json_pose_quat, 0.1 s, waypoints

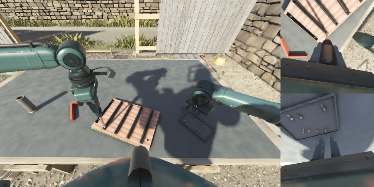R 458 -301 50, 22 -30 -93, 80 60 0, 16. L 379 174 184, 0 -1 -100, -98 -21 0, 30. Base. Head 0 43. Camera 112 0 505, 73 0 -68, 0 -100 0
{"right": {"position": [0.458, -0.301, 0.050], "rotation": [0.168, 0.441, 0.877, -0.085], "gripper": 0.016}, "left": {"position": [0.379, 0.174, 0.184], "rotation": [0.003, 0.777, -0.629, 0.002], "gripper": 0.030}, "base": [0.000, 0.000, 0.000], "head": [0.002, 0.749]}

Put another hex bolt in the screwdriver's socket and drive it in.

{"right": {"position": [0.457, -0.302, 0.047], "rotation": [0.163, 0.444, 0.877, -0.082]}, "left": {"position": [0.379, 0.174, 0.185], "rotation": [0.003, 0.778, -0.628, 0.003], "gripper": 0.000}, "head": [0.000, 0.749]}
